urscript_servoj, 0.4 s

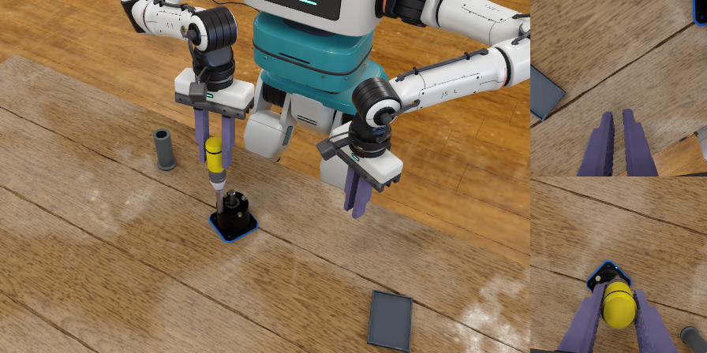R joints 89 0 -67 68 74 -107 56, 520 32 223, 12 2 -99, 15 -99 0, 34. L joints 116 57 -117 106 102 -81 -159, 442 291 149, 0 0 -100, -42 -91 0, 12. Torso joints 311. Base. Camera 1085 457 945, -58 -33 -74, -49 87 0
servoj([1.5525, -0.0005, -1.1748, 1.1933, 1.2945, -1.8672, 0.9802]) # right
rq_move(186) # right
servoj([2.0159, 0.9892, -2.0349, 1.8570, 1.7772, -1.4220, -2.7788]) # left
rq_move(231) # left
set_torso([0.311])
set_base([0.000, 0.000, 0.0000])

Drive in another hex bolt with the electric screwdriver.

servoj([1.5333, 0.0067, -1.1828, 1.2054, 1.2867, -1.8524, 0.9829]) # right
rq_move(207) # right
servoj([2.0133, 0.9857, -2.0353, 1.8514, 1.7779, -1.4217, -2.7812]) # left
set_base([0.000, 0.000, 0.0005])
